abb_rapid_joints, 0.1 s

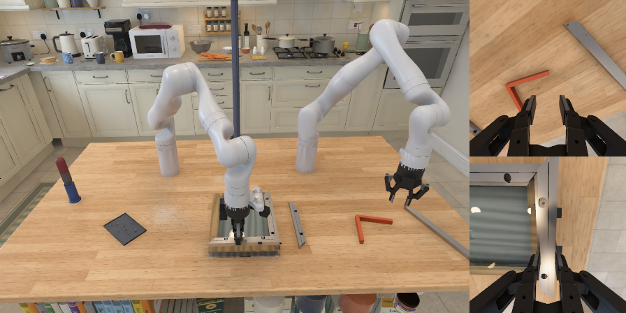R joints 29 53 -4 60 3 68 58, 592 -12 110, -1 0 -100, 100 1 -1, 23. L joints -48 35 -27 96 18 53 45, 464 561 137, 0 -1 -100, 52 85 0, 38. Camera 1246 -22 798, -86 1 -52, 2 100 -2
T_ROB_R: MoveAbsJ [29.0,52.7,-3.6,60.4,2.5,67.5,58.1], vmax, fine, tool0;
T_ROB_R: g_MoveTo 22.9;
T_ROB_L: MoveAbsJ [-47.5,34.9,-26.8,96.4,18.2,53.2,45.1], vmax, fine, tool0;
T_ROB_L: g_MoveTo 38.1;

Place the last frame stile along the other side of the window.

T_ROB_R: MoveAbsJ [28.9,52.6,-3.6,60.5,2.5,67.4,58.1], vmax, fine, tool0;
T_ROB_R: g_MoveTo 0.2;
T_ROB_L: MoveAbsJ [-48.0,37.1,-21.4,90.7,15.6,55.2,36.3], vmax, fine, tool0;
